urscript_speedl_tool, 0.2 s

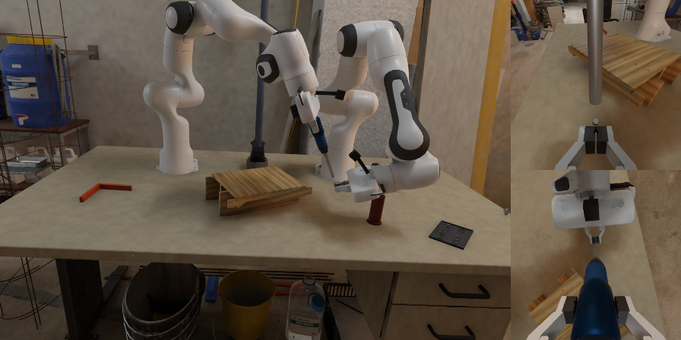R 189 198 969, 40 91 -7, -25 3 -97, 37. L 277 384 954, -94 31 16, 17 1 98, 2. Camera 515, 2 33 94, 100 -5 0

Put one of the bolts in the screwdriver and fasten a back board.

speedl(in_tool([-0.015, 0.002, 0.049, 0.00, 0.00, 0.00]), a=5) # right
rq_move(169) # right
speedl(in_tool([0.000, 0.000, 0.000, 0.00, 0.00, 0.00]), a=5) # left
rq_move(255) # left
